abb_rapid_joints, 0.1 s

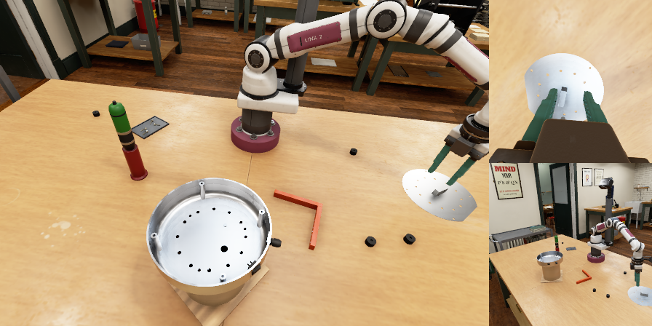R joints -69 58 57 -16 74 97, 179 515 90, -6 6 -100, -78 -63 1, 40. Camera 715 33 552, -72 -6 -69, -13 99 5
MoveAbsJ [-68.8,57.9,57.2,-15.9,74.2,96.9], vmax, fine, tool0;
g_MoveTo 40.0;

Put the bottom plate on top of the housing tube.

MoveAbsJ [-71.3,64.7,47.7,-16.2,75.6,104.0], vmax, fine, tool0;
